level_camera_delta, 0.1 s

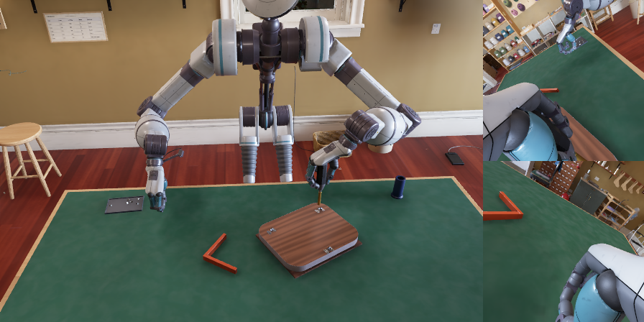R -339 995 1239, 4 100 -5, -10 -5 -99, 0, tips 25 49 133, 28 65 135, 9 55 83. L 267 852 1200, 0 100 0, 98 0 20, 21, tips 24 -38 153, 34 -78 154, 8 -80 154. Base. Camera 1795, -1 53 85, 100 3 0

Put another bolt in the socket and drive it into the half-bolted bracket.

R529482503494491517500t500503499i501497499m500500500 L495470499500498500485t501474491i498511496m500513494 B500500500
